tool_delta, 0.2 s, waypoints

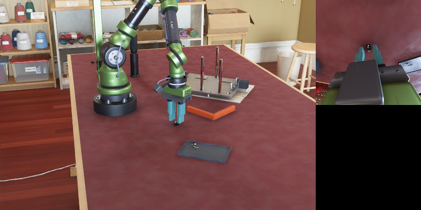R 58 590 1353, 0 100 0, 80 0 -61, 27. Camera 617, 0 37 93, 100 1 0

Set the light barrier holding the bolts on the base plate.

R500500510500499499500
